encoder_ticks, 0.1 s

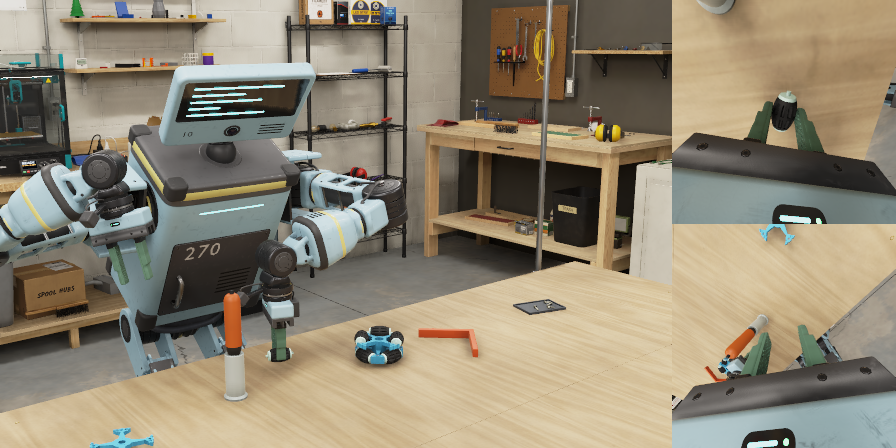R joints 102 75 -39 127 -76 106 97, 392 -337 272, 16 15 -97, -67 -71 -22, 39. L joints 122 8 -105 104 -92 76 -15, 404 -28 48, -1 1 -100, -93 36 1, 32. Torso joints 361. Base. Camera 1826 -922 707, -78 58 -22, 60 80 -1
3204,2898,1603,3493,1188,3252,3150,39,3437,2136,857,3228,1005,2912,1876,32,361,0,0,2048

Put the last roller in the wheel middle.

3204,2897,1603,3494,1187,3253,3150,39,3463,2165,883,3225,1061,2954,1799,0,361,0,0,2048
